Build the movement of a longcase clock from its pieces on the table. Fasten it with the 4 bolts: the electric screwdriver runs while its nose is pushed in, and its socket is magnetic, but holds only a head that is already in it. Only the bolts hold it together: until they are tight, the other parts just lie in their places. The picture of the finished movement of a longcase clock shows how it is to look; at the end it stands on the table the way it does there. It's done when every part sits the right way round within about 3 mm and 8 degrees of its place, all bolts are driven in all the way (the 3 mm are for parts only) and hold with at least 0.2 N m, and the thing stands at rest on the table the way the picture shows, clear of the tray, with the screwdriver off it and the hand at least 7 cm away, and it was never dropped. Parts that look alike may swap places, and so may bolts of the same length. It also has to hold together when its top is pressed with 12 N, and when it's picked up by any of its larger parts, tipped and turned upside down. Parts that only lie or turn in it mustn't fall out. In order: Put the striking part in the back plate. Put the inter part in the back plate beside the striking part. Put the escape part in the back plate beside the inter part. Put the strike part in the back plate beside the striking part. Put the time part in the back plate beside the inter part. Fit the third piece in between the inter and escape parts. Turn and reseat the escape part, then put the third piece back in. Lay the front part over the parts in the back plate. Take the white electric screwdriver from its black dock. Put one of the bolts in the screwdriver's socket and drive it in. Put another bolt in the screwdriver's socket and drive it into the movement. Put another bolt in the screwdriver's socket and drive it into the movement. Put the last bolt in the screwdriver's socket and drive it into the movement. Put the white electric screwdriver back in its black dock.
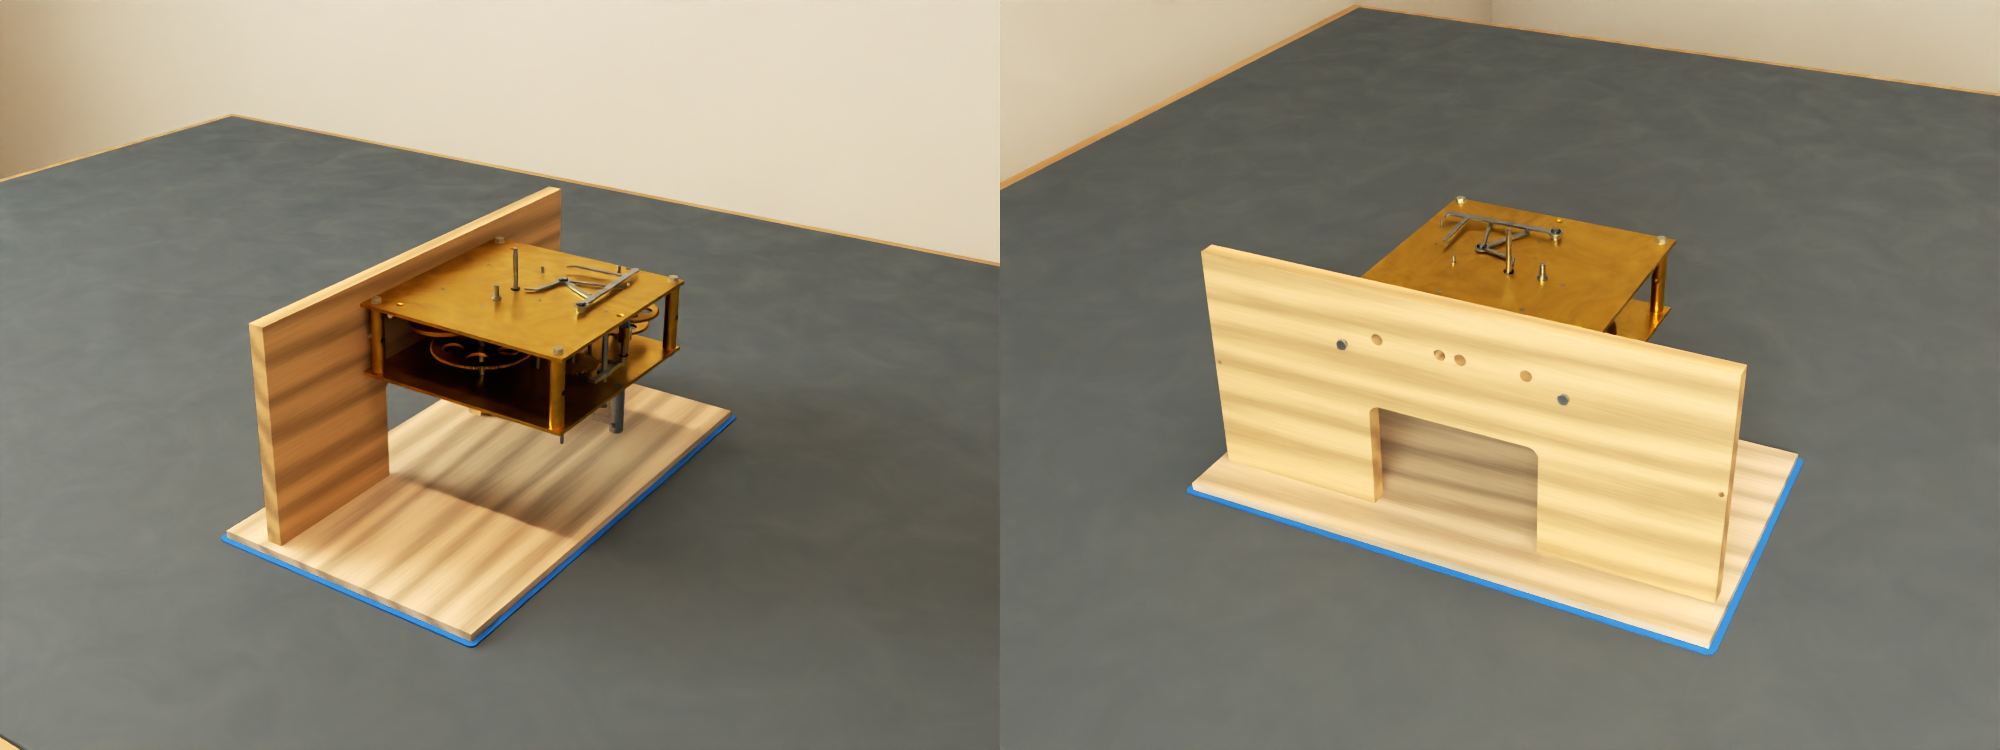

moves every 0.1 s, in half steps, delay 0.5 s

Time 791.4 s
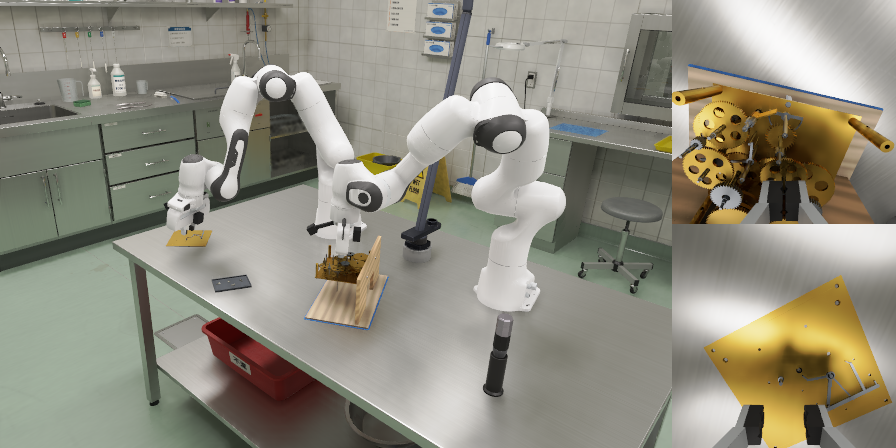C523 R370704712485598508543499590030e448570728 L509681622495600496504504600002e601564584

L500502500496500498500
L502502499498500497500
L502502499501500497500
L499500498503500501500
L499500498503500501500
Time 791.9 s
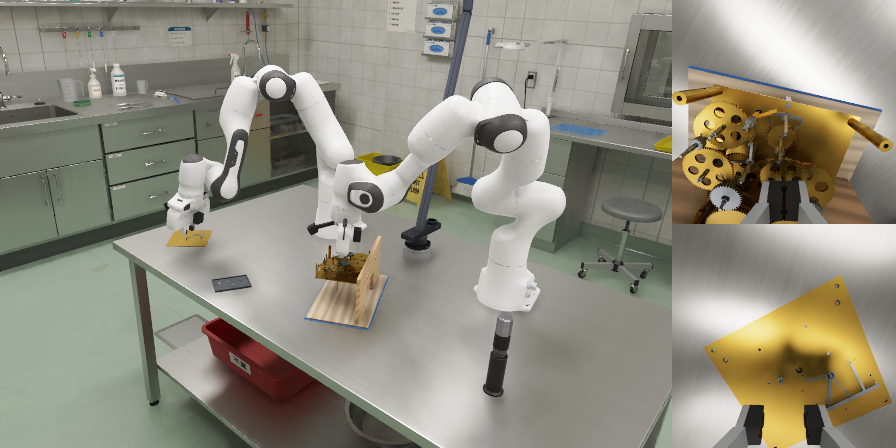C523 R370704712485598508543499590030e448570729 L509681622493600497504504600002e601564584

hold
hold
hold
hold
hold
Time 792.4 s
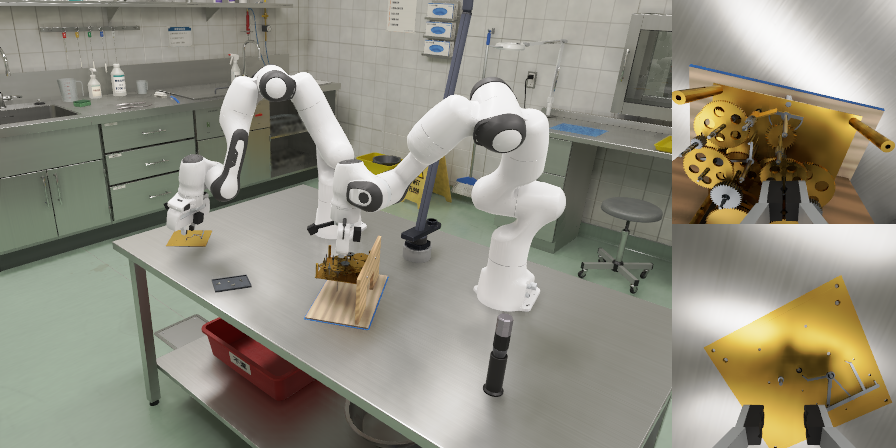C523 R370704712485598508543499590030e448570728 L509681622495600496504504600002e601564584

Le499496510
hold
hold
hold
hold
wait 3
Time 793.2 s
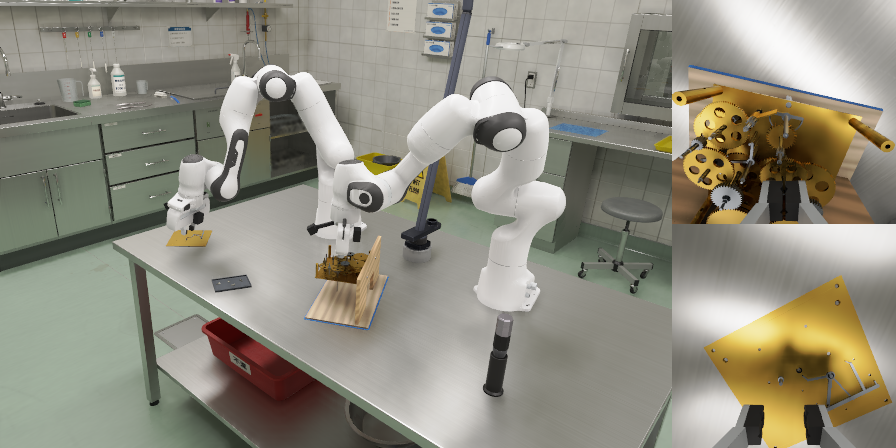C523 R370704712485598508543499590030e448570729 L509681622495600497504504600002e601563585

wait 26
L500500500500500496500
L501498502499502487500
L501498502498502485500
L501498502500502491500
L500500500
hold
L500502500
hold
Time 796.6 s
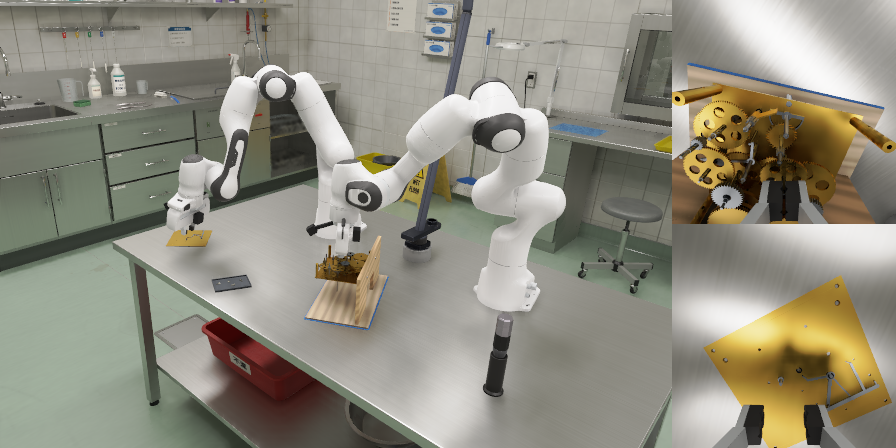C523 R370704712485598508543499590030e448570729 L509681622499600496505504600002e600564585

L500502500
L500502500498500501500
hold
L500502500499500498500
hold
L500502500501500497500
L500502500503500498500
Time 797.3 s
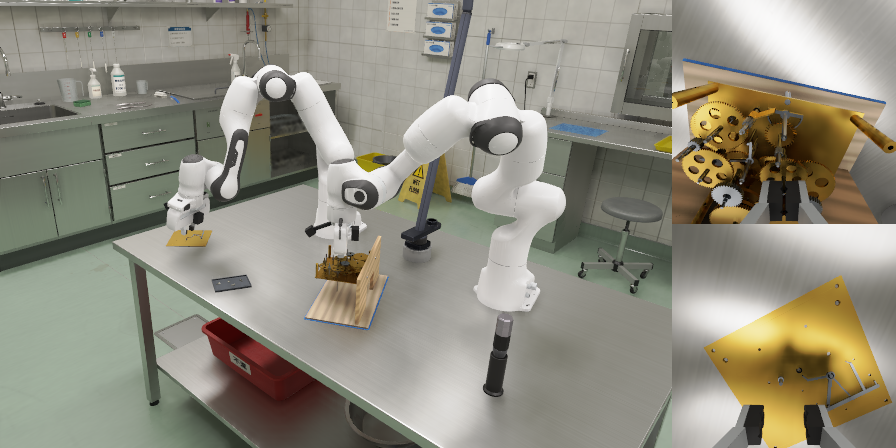C523 R370704712485598508543499590030e448570729 L509681622502600496506504600002e599565584

L500500500504500500500
L500500500502500503500
L500502500500500504500
L500502500498500504500
L500502500496500500500
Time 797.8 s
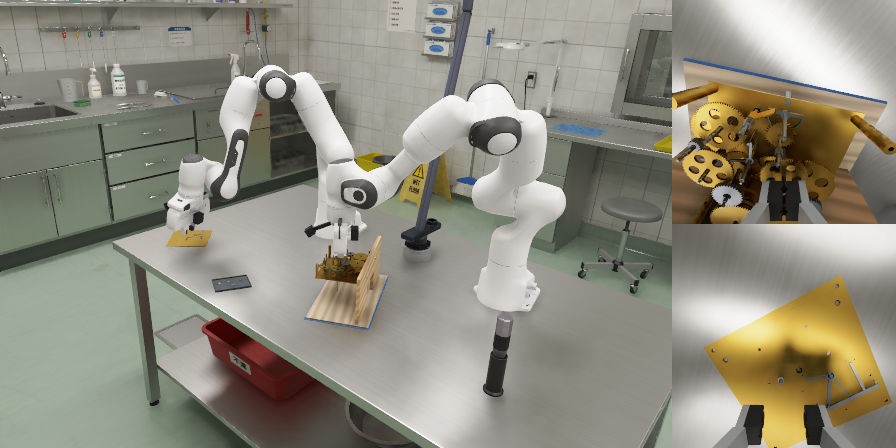C523 R370704712485598508543499590030e448570728 L509681622504600495506504600002e599565584

L500502500495500498500
L502502499496500498500
L501500497500500496500
L501500497502500499500
L500502500503500501500
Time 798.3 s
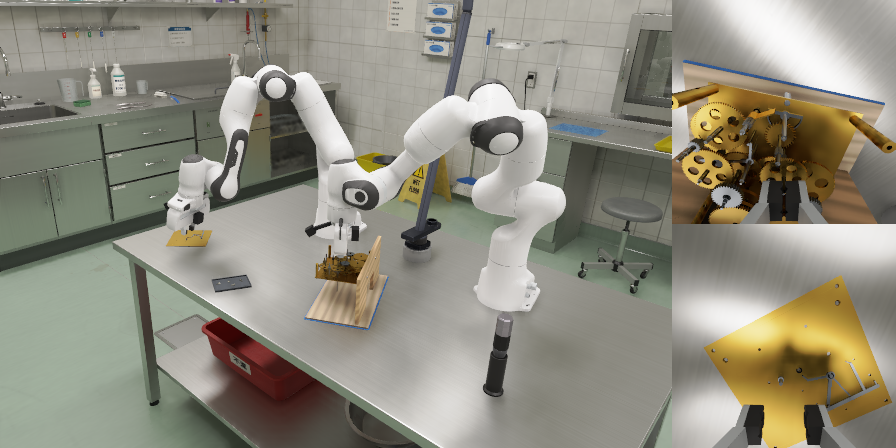C523 R370704712485598508543499590030e448570729 L509681622501600496506504600002e599565584

hold
hold
hold
hold
hold
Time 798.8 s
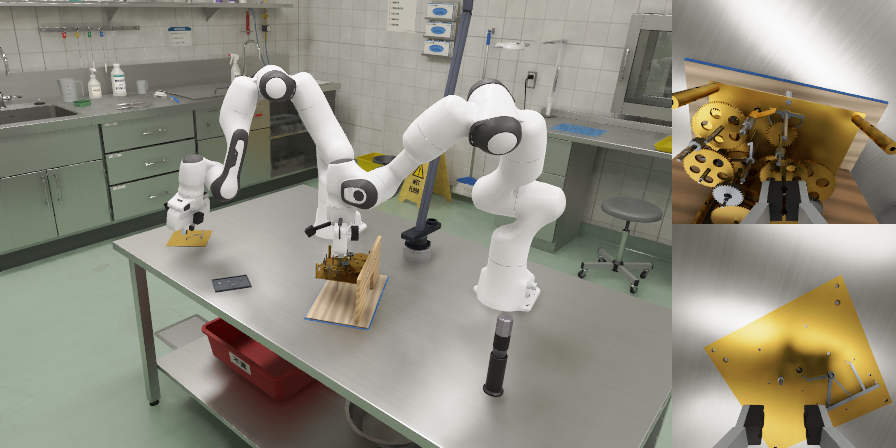C523 R370704712485598508543499590030e448570728 L509681622503600495506505600002e599565585

hold
Le499498507
hold
hold
hold
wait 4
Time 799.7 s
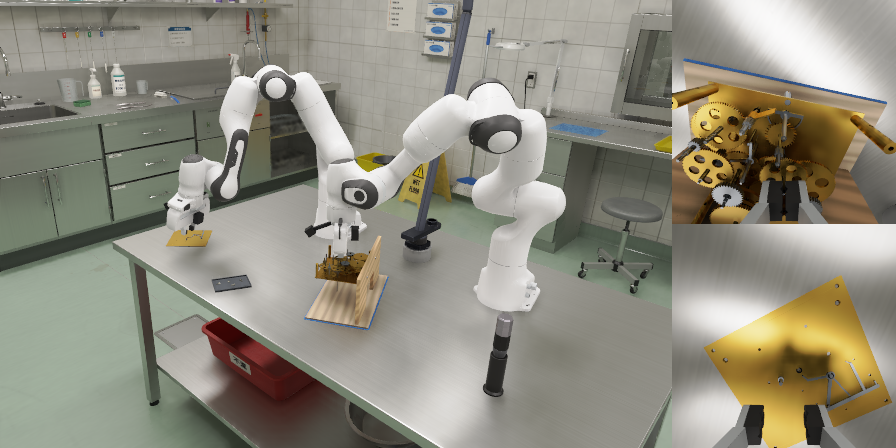C523 R370704712485598508543499590030e448570728 L509681622503600495506504600002e599564585

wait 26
L500498500503498498500
L502496499506496494500
hold
L500502500502498496500
hold
L500502500500500500500
hold
L500502500
hold
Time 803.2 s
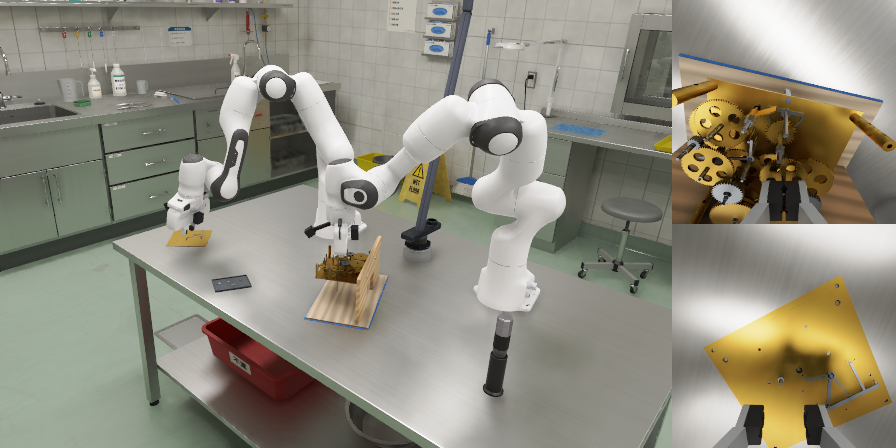C523 R370704712485598508543499590030e448570729 L509680622505600498504502600002e599565584

L500502500498500501500
hold
L500500500499500498500
L500500500501500497500
L500502500502500496500
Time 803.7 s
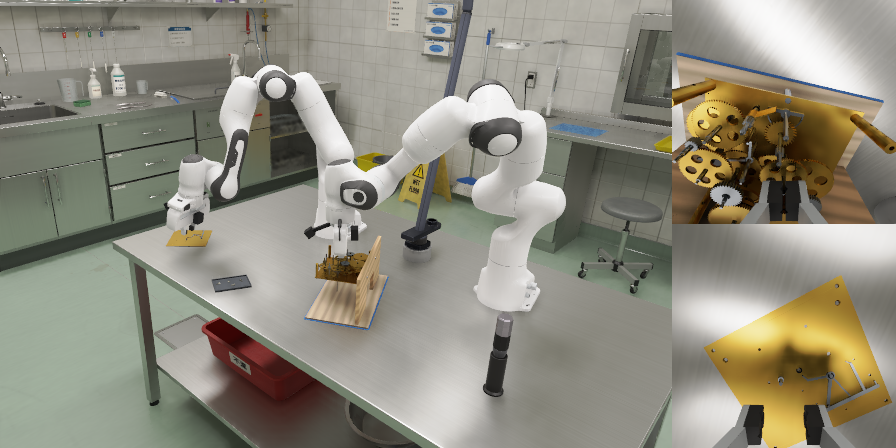C523 R370704712485598508543499590030e448570728 L509681622506600498504501600002e599565584

L500502500504500500500
hold
L500502500502500503500
L500502500500500504500
L500502500498500504500
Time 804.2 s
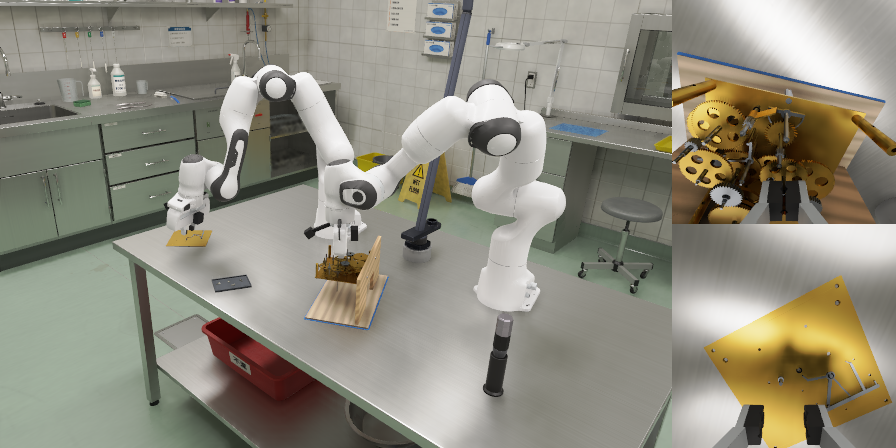C523 R370704712485598508543499590030e448570728 L509681622506600498504502600002e598565584

L500500500494500501500
L500500500495500498500
L500502500497500495500
L500502500501500497500
L500502500504500500500
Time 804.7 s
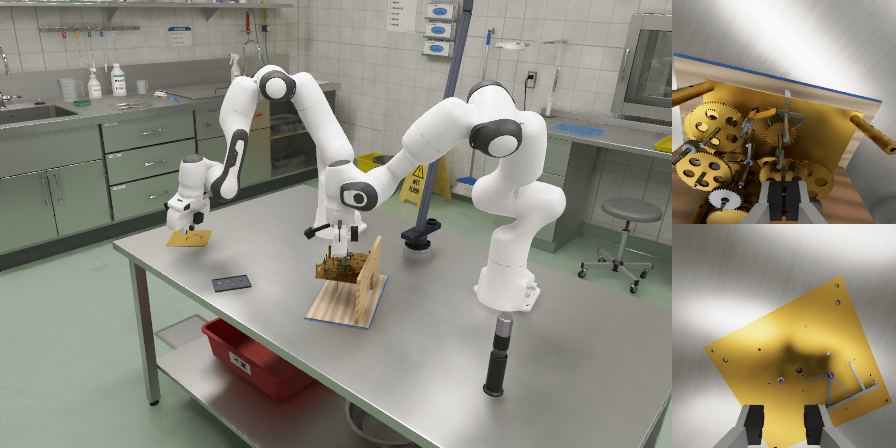C523 R370704712485598508543499590030e448570728 L509681622505600500504500600002e599566583

hold
hold
hold
hold
hold
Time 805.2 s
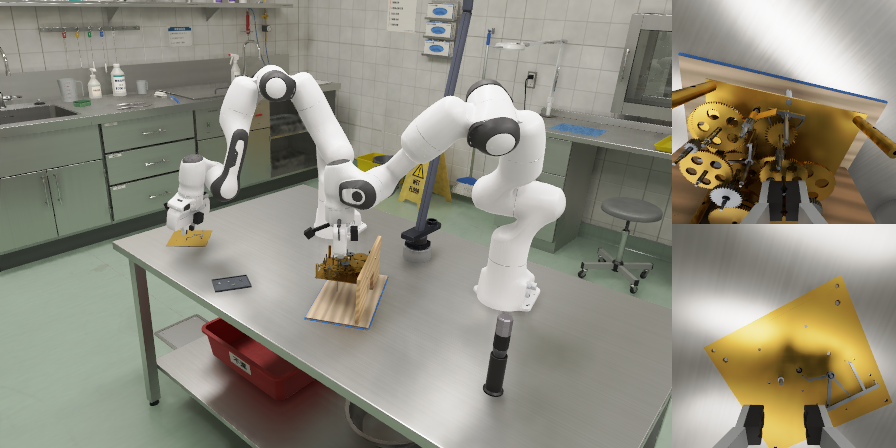C523 R370704712485598508543499590030e448570728 L509681622506600497504503600002e598565584

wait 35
L500500500500498500500
L500500500503494501500
L500500500503490501500
L500500500503488501500
L500500500502488499500
L500500500503488498500
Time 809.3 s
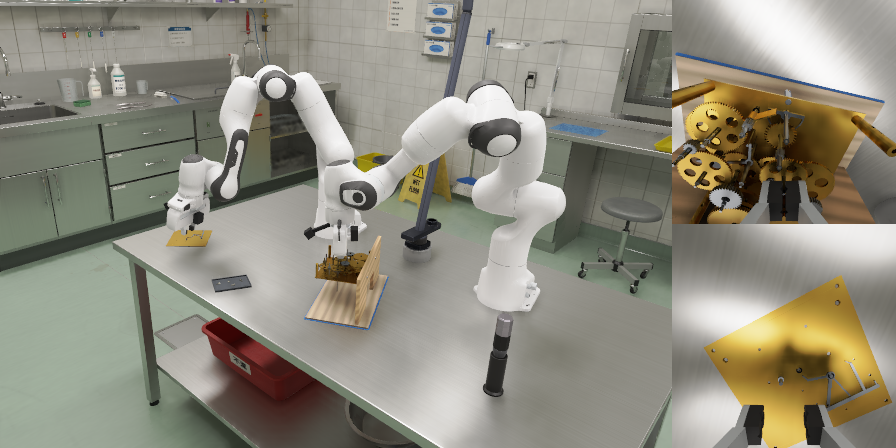C523 R370704712485598508543499590030e448570728 L509681622506600498504501600002e598566584

L500502500503488498500
L500502500502492499500
L500502500501496497500
L500502500500496496500
hold
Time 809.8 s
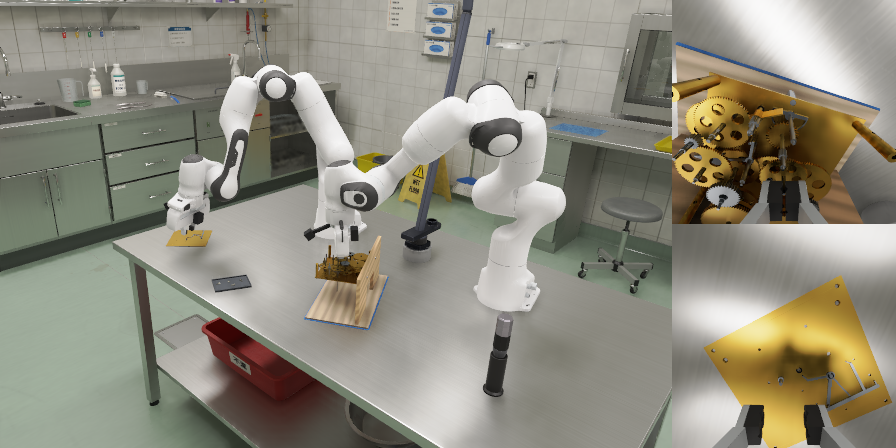C523 R370704712485598508543499590030e448570729 L509681622506600501494499600002e598565584

L500500500501498497500
hold
hold
hold
hold
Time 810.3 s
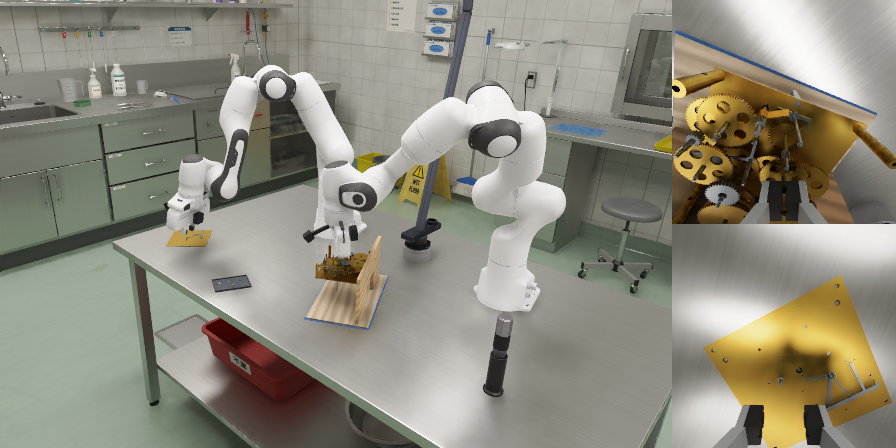C523 R370704712485598508543499590030e448570728 L509681621508600503487499599002e598566583

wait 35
L498500501
hold
hold
hold
hold
L500502500
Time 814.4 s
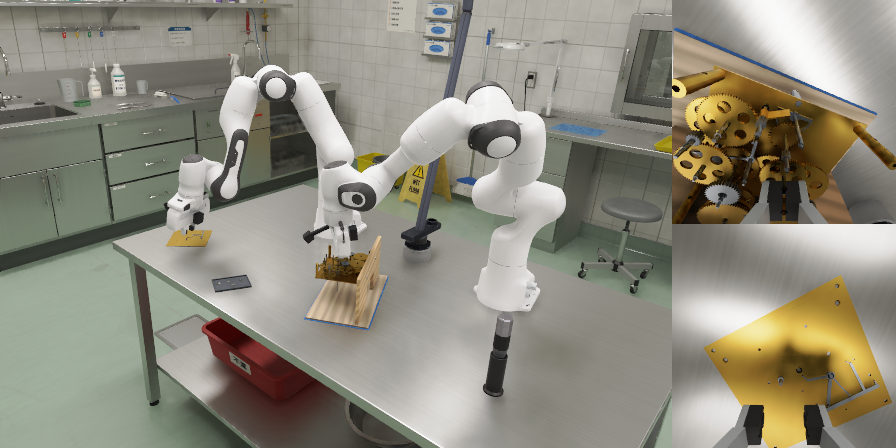C523 R370704712485598508543499590030e448570728 L509681621509600503487498599002e598566583

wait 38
L500500500500496500500
L500500500500492500500
hold
L500500500500498500500
hold
hold
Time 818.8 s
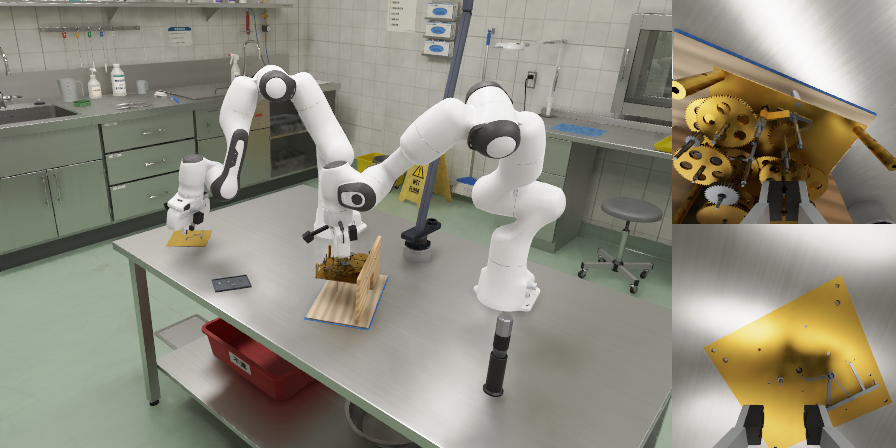C523 R370704712485598508543499590030e448570728 L509681622509600503487498599002e598566583

hold
hold
hold
hold
hold
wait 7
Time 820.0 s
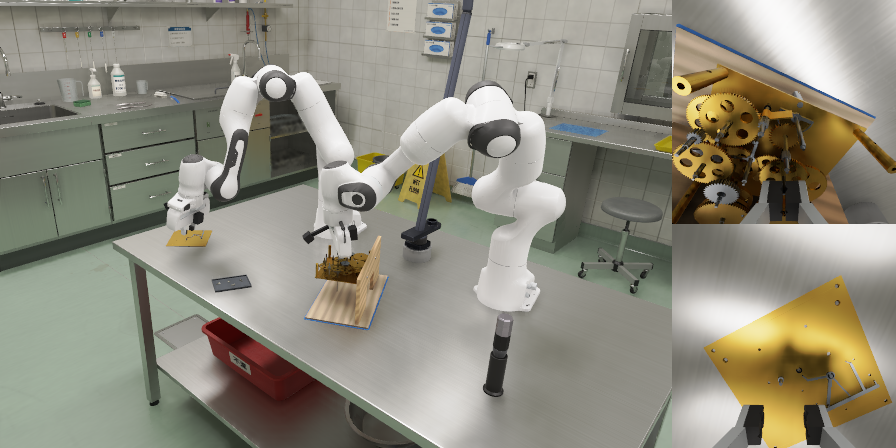C523 R370704712485598508543499590030e448570728 L509681621509600503483498599002e598566583

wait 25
L500502500500500500514
L500502500500500500506
hold
hold
hold
hold
hold
hold
hold
hold
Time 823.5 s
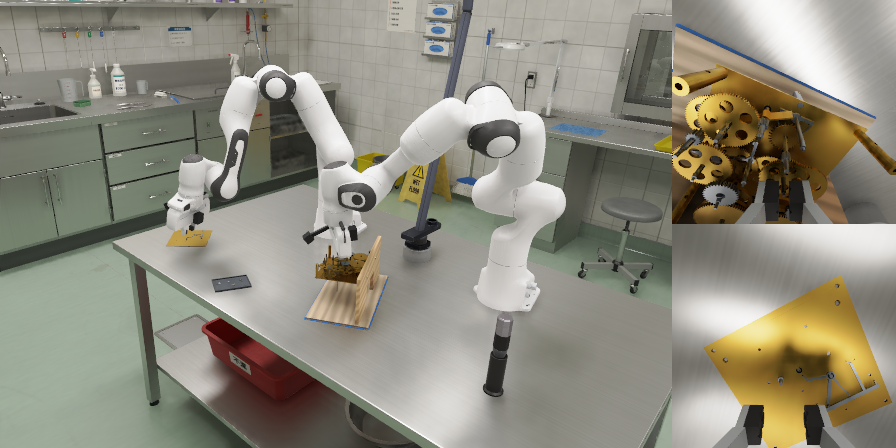C523 R370704712485598508543499590030e448570728 L509682622509600503483498599006e597566583

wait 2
L500496500
L499490498
L499480498
L500468500
L501460502
L498460501
L498468501500500500540
L499482498500500500540
L500494500500500500540
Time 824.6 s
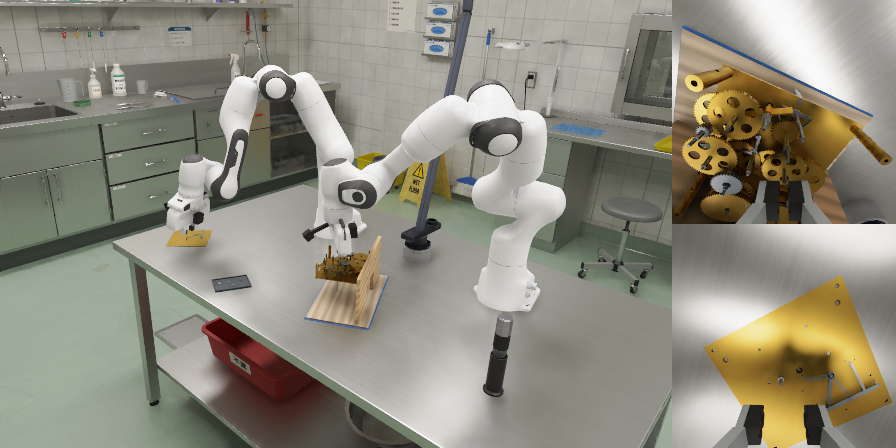C523 R370704712485599508543499590030e448570728 L509678621509600503483498599006e599565584

L500500500502498499540
L500500500500500500527
L500500500500500500500
hold
hold
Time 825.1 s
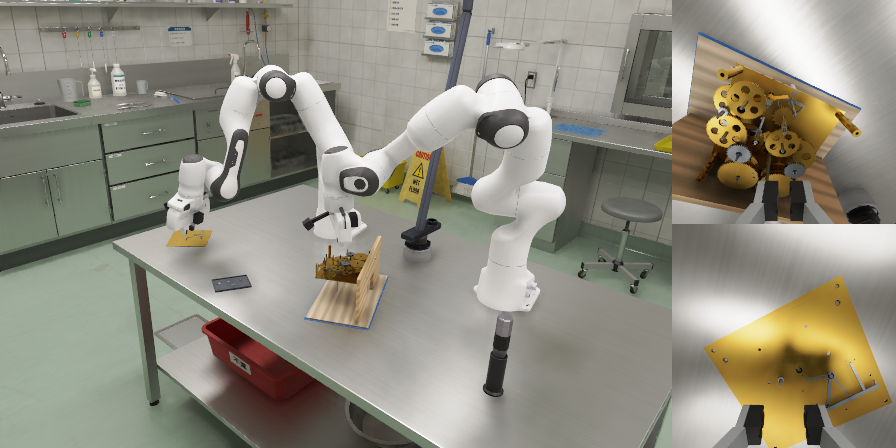C523 R370704712485599508543499590030e448570729 L508671621509600503483499599016e603562586

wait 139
R500502500500500500490
R497510499
R495520498500500500486
R495526498
R493526499498500501500
R496524500
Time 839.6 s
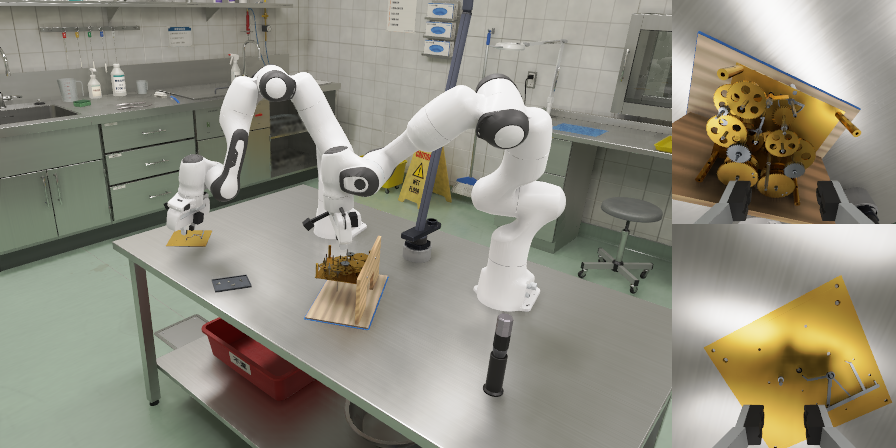C523 R370704712485598508543499590030e448570728 L508671621509600503483498599050e603562586

R497520502
hold
R498504501
R500500500
hold
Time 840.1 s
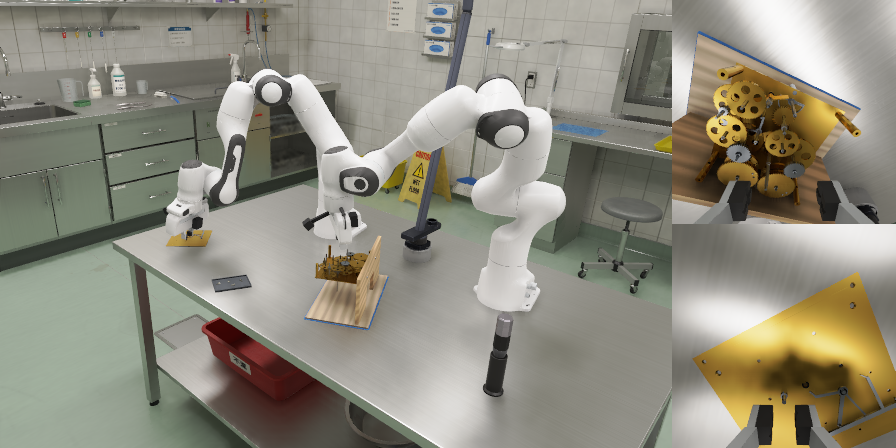C523 R368710712485599508543500590016e445573727 L508671621509600503483498599050e603562586

R500500500500500500484
hold
hold
hold
hold
hold
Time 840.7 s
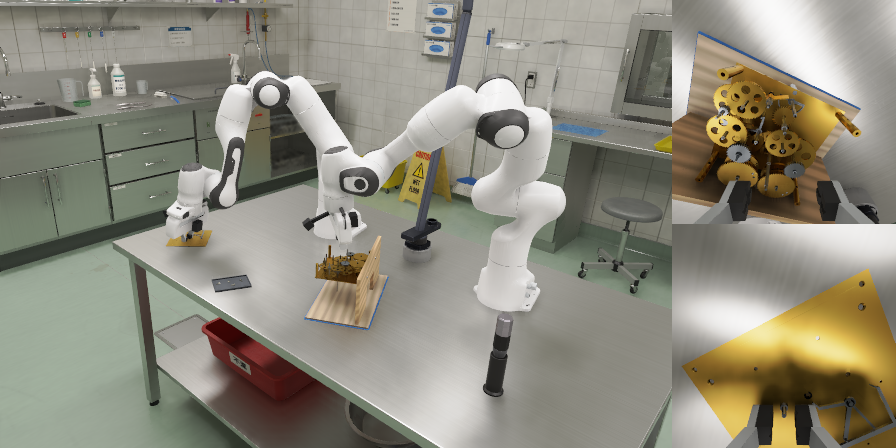C523 R368712712485599508543500590016e443575727 L508671621509600503483498599050e603562586

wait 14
R500498500
R500492500
R500482500
R500466500
R500454500
R499456498
R500466500
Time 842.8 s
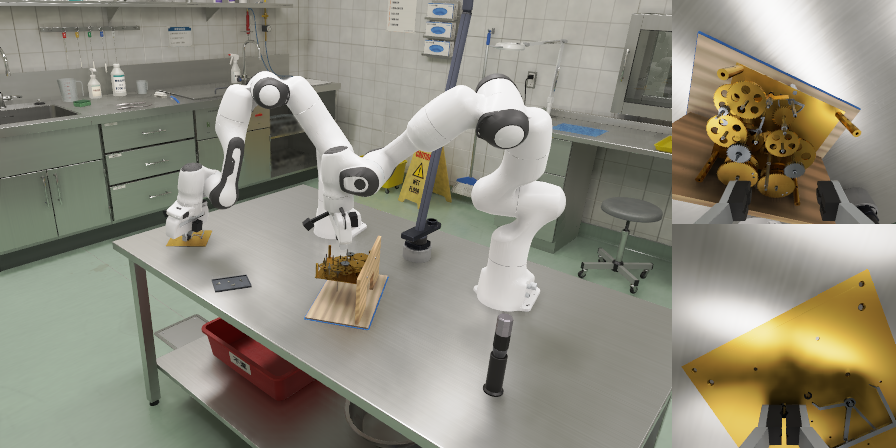C523 R368712712485599508543500590003e443575727 L508671621509600503483498599050e603562586

R498480501
R498488501
hold
hold
R500498500
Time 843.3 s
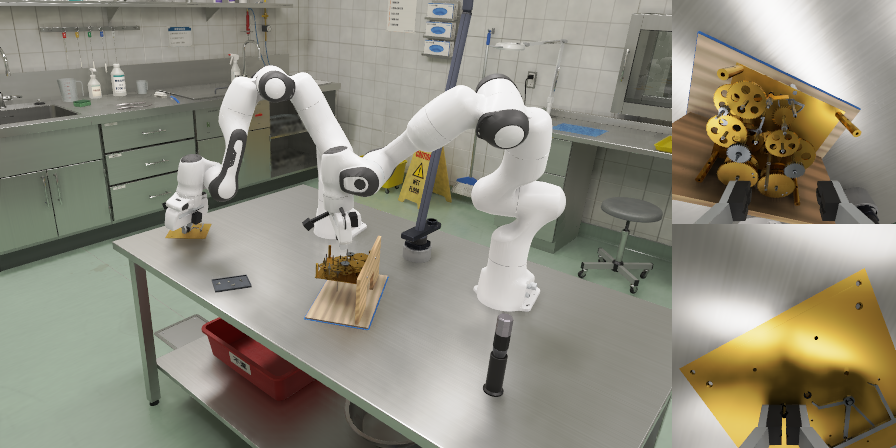C523 R368704711485599507543500590003e448570729 L508671621509600503483498599050e603562586

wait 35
R502496499502498499500 L498500497500498500500
R512486493502492499500 L491496484500492500500
R522474485502484499500 L483490466497484499500
R530466481503478498500 L473480444497474499500
R536464478504476495500e533472514 L468474426497466499500
R539464476502476496500 L472472410496460500500
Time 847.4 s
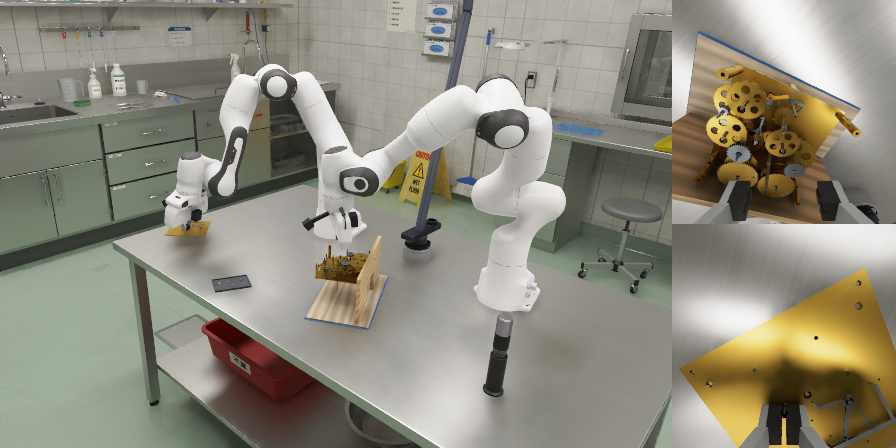C523 R368702712485599507543500590003e449569729 L508671621509600503483498599050e603562586

R540466477502476496500 L481472405496458500500
R541470475503474498500 L493474403496458500500
R542470476503474498500 L504478401496458500504
R544472475502476496500 L517480401496458500500
R544472475502476496500 L528480399496456500500
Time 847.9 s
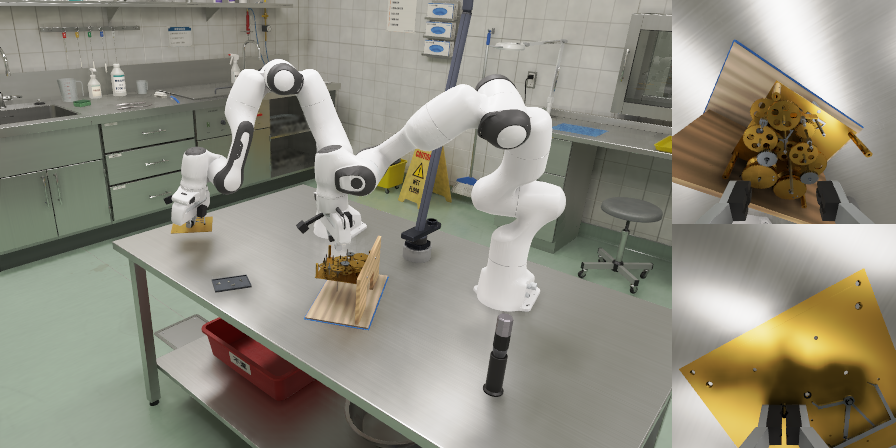C523 R374696708485599507529498596003e455564731 L503667610509600503465500594050e603562585

R544474473503474498500 L534482402496456500497
R544476473503474498500 L539484407496458500500
R544478473503476498500 L546486410496460500500
R544478473503476498500 L551486411498458501500
R545478470503474498500 L555488414498458501500
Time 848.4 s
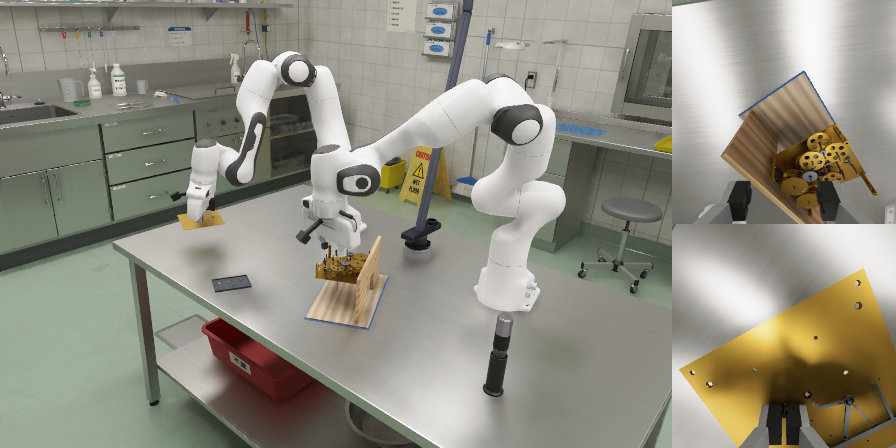C523 R385688702486599505506495600003e466557732 L502661585508600503432503573054e608560586

R548478471503474498500 L560490415497458499500
R548478471503476498500 L566492421496458500500
R548480471502476499500 L570492421496458500504
R546482472503474498500 L572490425497458499500
R546482472503474498500 L577492429497458499500
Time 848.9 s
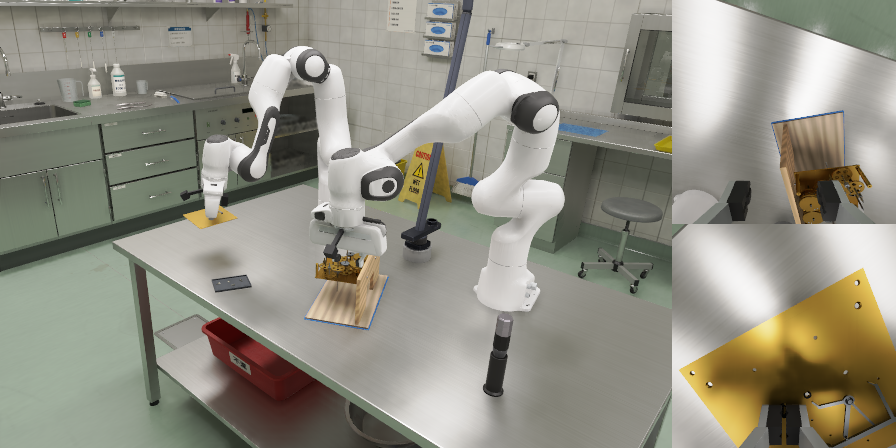C523 R397682695486599504482493598003e476553732 L513657560506600503409504541051e615555591

R547480469502474499500 L578492431497458499500
R549482470502476499500 L580492434497458499497
R548482471503476498500 L582492438498456501500
R548484471503474498500 L585494443497458502500
R547486469502474499500 L591496449497458499500
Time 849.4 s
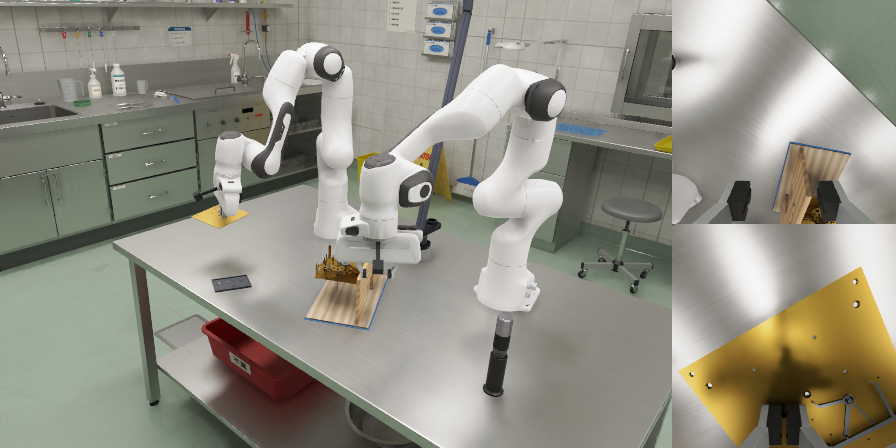C523 R410678687487599503459492591003e488550731 L531654538505600503400505502051e619552598

R549488470502474499500 L593496454497458499500
R550486471503474501500 L596498462498458501500
R549482472503474501500 L599500467498458501500
R547486473502476499500 L599502476497458499500e495498528
R545486470502476499500 L600502485497458499500
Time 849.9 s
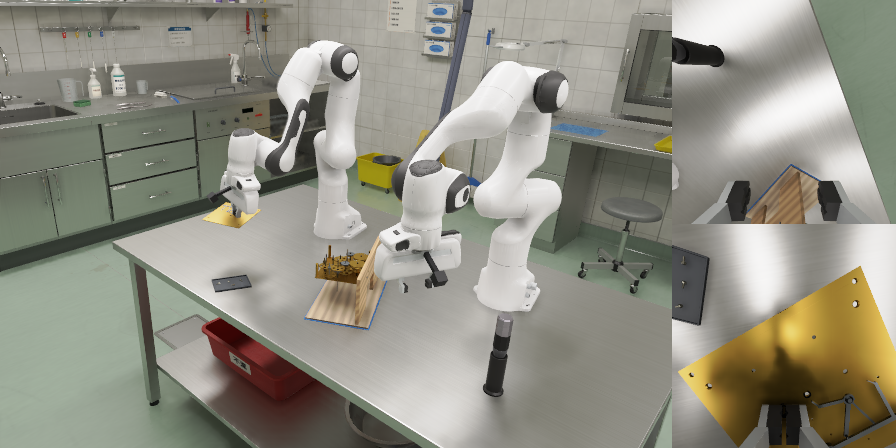C523 R422673679487599502439491579003e499549732 L553653521503600503407503463052e621551604

R545486470502474499500 L598506498500460500500
R547486469502474499500 L593508502500464500500
R548488471502474499500 L572506505500472500500
R548488471503474501500 L547504506500480500500
R549488472503474501500e521502509 L523502503499490498500
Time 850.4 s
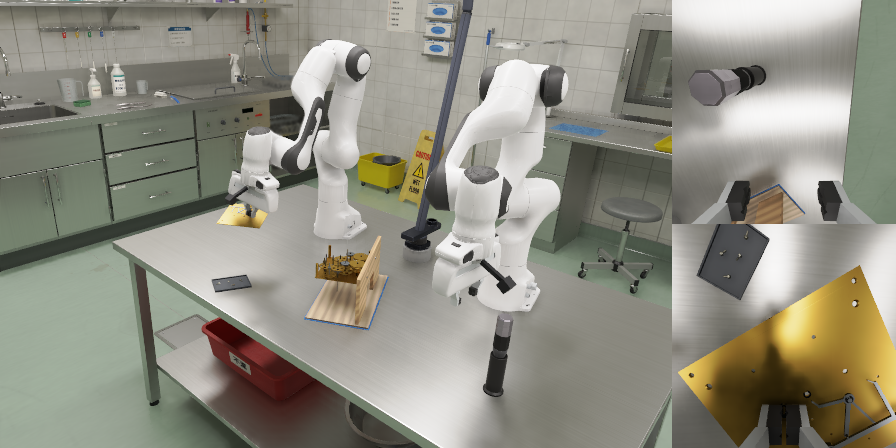C523 R435670672488599501422490562003e507549735 L578652512501600502429502430052e621550610

R549488472502474499500
R548488471502476499500
R548488471502476499500
R548486471502474499500
R546488472500474500500
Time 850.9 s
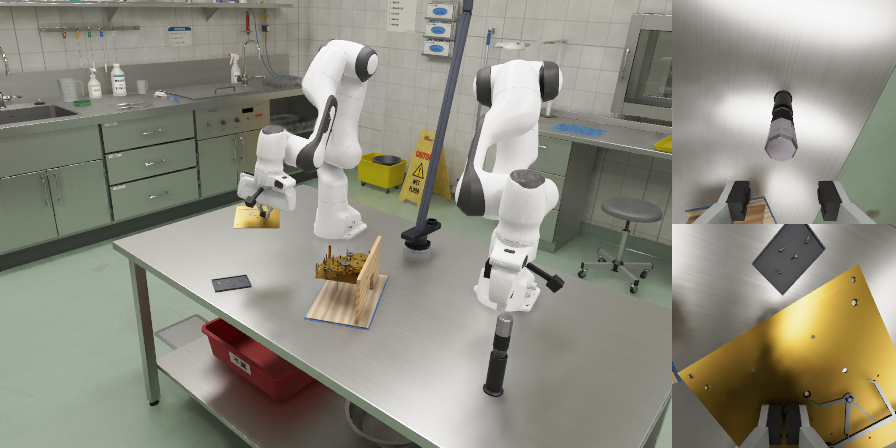C523 R448668664488599500409489541003e512549739 L599654512500600502452501412052e620549617

R546488472501474502500
R546490472501474502500
R548490471502474499500
R549490472502474499500
R549490470500476500500
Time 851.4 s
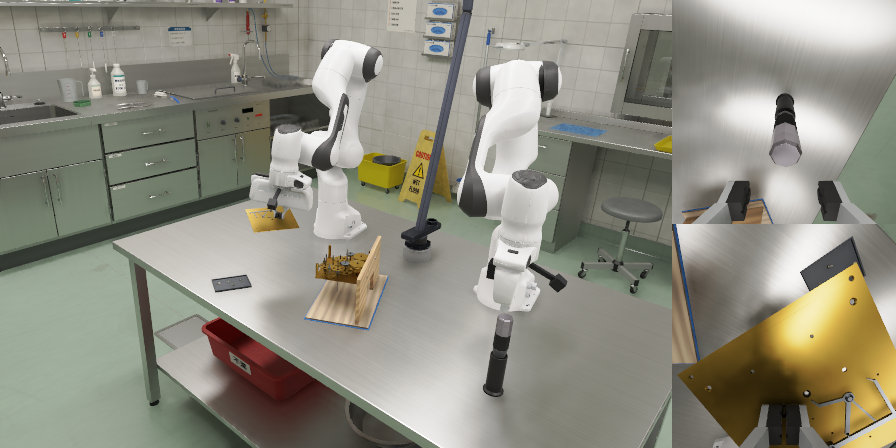C523 R461665656489599499402489518003e516549741 L600654512500600501453501412052e620549617

R549490470500476500500
R549490470501474502500
R548490471501474502500
R549492472500474500500
R549494472500474500500
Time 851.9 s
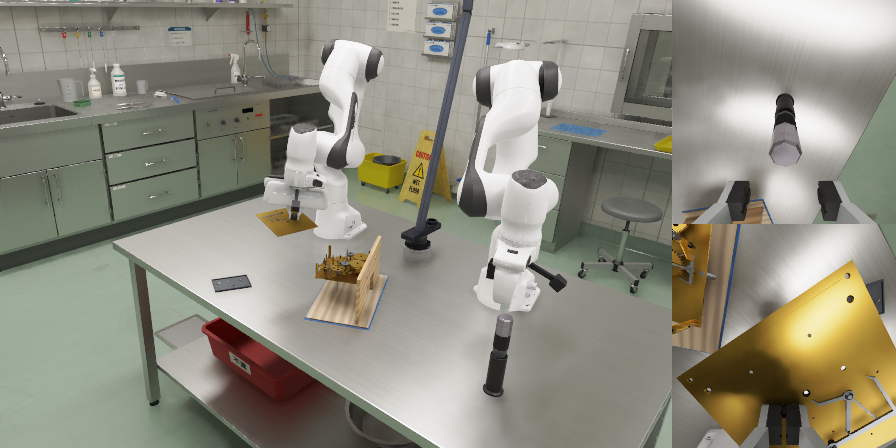C523 R473663649489599497401489494003e516549742 L600654512500600501453501412052e620549617

R548492471500474500500
R546494472501476502500
R545494470501476502500
R548492471500474500500
R549492470500474500500
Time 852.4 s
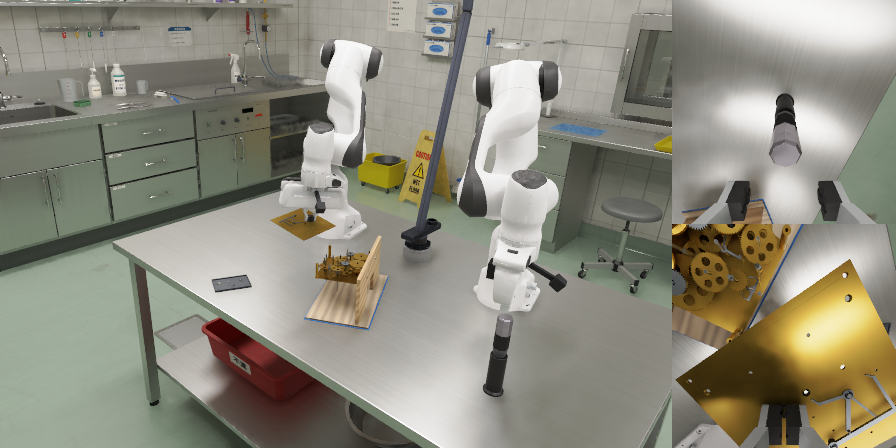C523 R486661641490599496405489471003e515549741 L600654512500600501453501412052e620549617

R548492471500474500500
R549494468500474500500
R549496468500474500500
R548508471501476502500
R541518475499478503500
